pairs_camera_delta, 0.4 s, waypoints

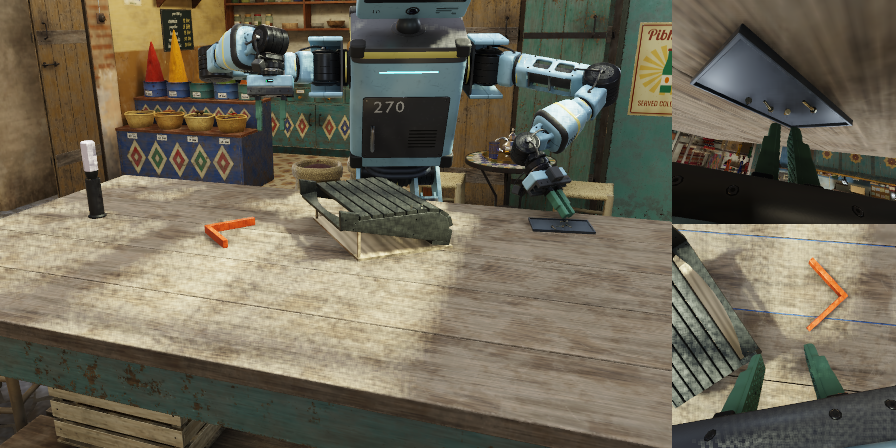R -161 -243 1502, 0 100 6, -100 0 1, 44. L 581 -30 1525, 36 82 -44, 89 -15 44, 10. Base. Camera 498, -1 -95 -32

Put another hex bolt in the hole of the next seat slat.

R: position x=+0 y=+0 z=+0 | L: position x=+1 y=+22 z=+3 rotation rx=+0.0 ry=-0.4 rz=-0.1 grip=+1 | base forward=+0 left=+0 turn_left=+0.0
